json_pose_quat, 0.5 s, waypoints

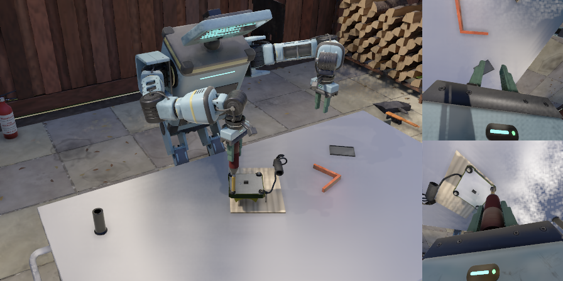R 599 -172 267, 0 1 -100, 42 -91 -1, 36. L 467 331 272, 0 0 -100, -99 -15 0, 34. Base. Camera 1788 -901 1170, -75 40 -52, 47 88 0
{"right": {"position": [0.599, -0.172, 0.267], "rotation": [0.004, -0.977, -0.215, 0.001], "gripper": 0.036}, "left": {"position": [0.467, 0.331, 0.272], "rotation": [0.001, 0.759, -0.651, 0.001], "gripper": 0.034}, "base": [0.000, 0.000, 0.000]}

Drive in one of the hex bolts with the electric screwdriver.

{"right": {"position": [0.596, -0.174, 0.266], "rotation": [0.004, -0.977, -0.215, 0.002], "gripper": 0.001}}
